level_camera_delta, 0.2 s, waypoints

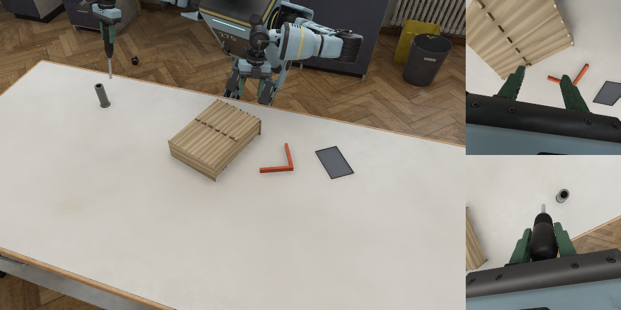R -516 772 1308, -16 96 -24, -82 1 58, 36. L 47 863 1063, -14 97 -22, 98 17 12, 60. Base. Camera 1107, -1 75 66, 100 2 0

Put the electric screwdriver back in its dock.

R461501494510501494464 L500500500 B500500500
